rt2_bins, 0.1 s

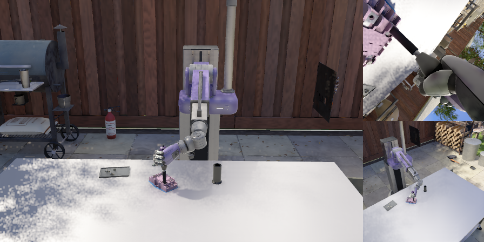R 668 -232 147, -30 -94 -16, 93 -24 -28, 0, tips 36 65 102, 19 31 76, 6 29 74, -8 26 70, -21 27 71. Base. Camera 2134 -53 877, -94 -3 -35, -3 100 0

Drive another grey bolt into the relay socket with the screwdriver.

0 128 128 130 128 128 128 255 128 128 128 128 128 128 128 128 128 128 128 128 128 128 128 128 128 128
